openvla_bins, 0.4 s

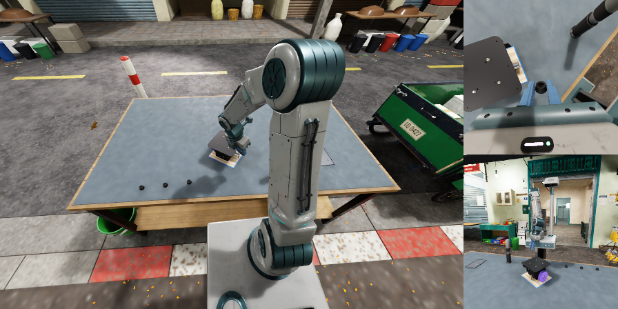R 49 -15 759, 25 54 81, 71 46 -53, 24. Base. Camera 756, 0 -62 -78

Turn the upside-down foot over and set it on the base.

107 115 131 191 189 103 0 128 128 128
